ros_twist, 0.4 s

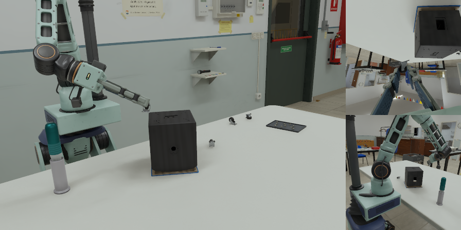R 541 29 1023, 52 72 -45, -85 44 -28, 23. Base. Camera 1262 -368 1216, -79 55 -28, 58 81 -5

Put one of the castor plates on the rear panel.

twist: {linear: {x: 0.005, y: 0.199, z: -0.018}, angular: {x: 0.54, y: 0.24, z: -0.08}}
gripper: {position: 0.000}
cmd_vel: {linear: {x: 0.000, y: 0.000}, angular: {z: 0.000}}
